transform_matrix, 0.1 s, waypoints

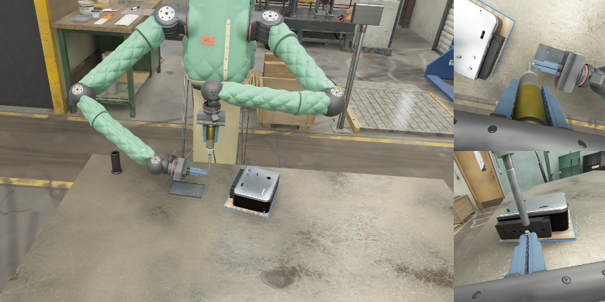R 644 -7 93, 0 99 -13, 100 0 0, 2. L 645 16 265, 0 0 -100, -1 -100 0, 34. Base. Camera 2036 102 1041, -86 -1 -51, -4 100 5
right matrix: 0.005 1.000 0.001 0.644 0.127 -0.001 0.992 -0.007 0.992 -0.004 -0.127 0.093; gripper: 0.002
left matrix: 1.000 -0.006 0.001 0.645 -0.006 -1.000 -0.002 0.016 0.001 0.002 -1.000 0.265; gripper: 0.034
base: 0.000 0.000 0.000

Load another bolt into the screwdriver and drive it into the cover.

right matrix: 0.001 1.000 0.002 0.644 0.125 -0.002 0.992 -0.002 0.992 -0.001 -0.125 0.093; gripper: 0.000
left matrix: 1.000 -0.017 0.000 0.645 -0.017 -1.000 0.002 0.015 0.000 -0.002 -1.000 0.266; gripper: 0.000
base: 0.000 0.000 -0.001
